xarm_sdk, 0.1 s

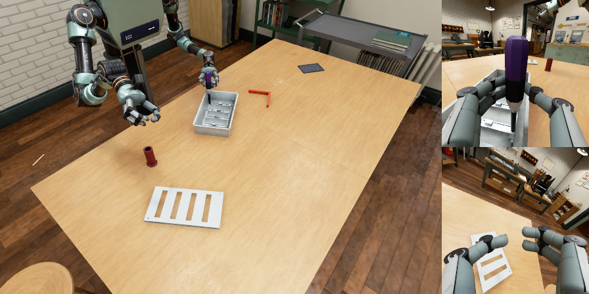R 700 -400 364, 92 -14 -36, 6 -87 49, 20, tips 0 -19 129, 12 18 131, -12 18 131. L 438 135 134, 66 -75 -10, -75 -66 -2, 24, tips 0 20 146, 12 -21 146, -12 -21 146. Base. Camera 1258 -710 877, -46 52 -72, 76 65 -1
right.set_servo_cartesian([700.3, -400.2, 364.2, 126.4, -52.8, 51.0])
right.set_gripper_position(132)
right.move_thumb(0.0, -19.1, 129.0)
right.move_index(11.5, 17.6, 130.8)
right.move_middle(-11.5, 17.5, 130.8)
left.set_servo_cartesian([438.2, 134.9, 134.3, -169.1, -84.3, -59.6])
left.set_gripper_position(163)
left.move_thumb(0.0, 20.3, 145.5)
left.move_index(11.5, -21.1, 146.1)
left.move_middle(-11.5, -20.9, 146.0)
base.move(0.0, 0.0, 0.0)

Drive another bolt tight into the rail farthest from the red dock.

right.set_servo_cartesian([700.8, -400.1, 363.9, 126.5, -52.8, 50.9])
right.move_thumb(0.0, -18.4, 129.0)
right.move_index(11.5, 17.2, 130.7)
right.move_middle(-11.5, 17.2, 130.8)
left.set_servo_cartesian([438.0, 135.4, 130.6, -171.0, -84.0, -57.8])
left.set_gripper_position(64)
left.move_thumb(0.0, -2.8, 135.5)
left.move_index(11.5, -3.3, 139.3)
left.move_middle(-11.5, -2.5, 139.8)
